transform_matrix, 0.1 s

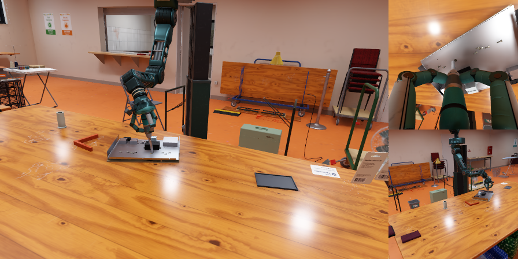R 192 473 118, -18 4 -98, 35 -93 -10, 24, tips 0 -20 136, 19 11 136, -16 9 136. Base. Camera 199 1485 494, -19 -92 -34, -98 19 5
matrix: 0.919 0.354 -0.176 0.192 0.365 -0.930 0.036 0.473 -0.151 -0.097 -0.984 0.118; gripper: 0.024; thumb: 0.000 -0.020 0.136; index: 0.019 0.011 0.136; middle: -0.016 0.009 0.136
base: 0.000 0.000 0.000

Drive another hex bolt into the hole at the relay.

matrix: 0.912 0.350 -0.214 0.198 0.366 -0.930 0.037 0.471 -0.186 -0.112 -0.976 0.118; gripper: 0.009; thumb: 0.000 -0.006 0.126; index: 0.004 -0.006 0.120; middle: -0.006 -0.007 0.124
